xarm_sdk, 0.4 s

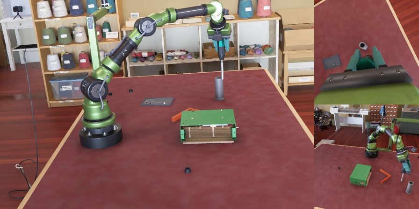R 515 354 263, 14 47 -87, 96 -28 1, 36. Camera 380 -1506 680, -9 94 -34, 99 7 -8
arm.set_servo_cartesian([514.8, 354.2, 263.0, 179.6, -29.7, 73.9])
arm.set_gripper_position(324)

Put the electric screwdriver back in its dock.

arm.set_servo_cartesian([504.7, 421.9, 252.9, 179.4, -30.2, 71.1])
arm.set_gripper_position(235)
